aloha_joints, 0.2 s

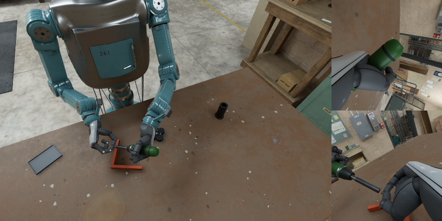R joints 5 12 -19 119 -16 -42 101, 537 -132 97, 65 65 -40, 71 -70 1, 0, tips 17 41 105, 19 52 108, 7 45 63. L joints 48 0 -37 75 53 -26 121, 652 -104 227, 32 -85 42, -63 13 76, 0, tips 35 -64 102, 20 -38 67, 6 -38 66. Torso joints 255. Base. Camera 893 -102 744, -54 28 -79, 43 90 3
[0.836, 0.004, -0.647, 1.304, 0.923, -0.453, 2.109, 0.00, 0.035, -0.064, 0.102, 0.020, -0.038, 0.067, 0.006, -0.038, 0.066, 0.081, 0.211, -0.329, 2.073, -0.273, -0.731, 1.757, 0.00, 0.017, 0.041, 0.105, 0.019, 0.052, 0.108, 0.007, 0.045, 0.063, 0.255, 0.000, 0.000, 0.000]

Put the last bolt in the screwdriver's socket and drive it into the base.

[0.837, 0.002, -0.645, 1.306, 0.914, -0.461, 2.116, 0.00, 0.034, -0.065, 0.102, 0.022, -0.046, 0.058, 0.005, -0.048, 0.058, 0.082, 0.211, -0.330, 2.074, -0.280, -0.731, 1.754, 0.01, 0.017, 0.044, 0.104, 0.020, 0.047, 0.104, 0.007, 0.045, 0.063, 0.255, 0.000, 0.000, 0.000]
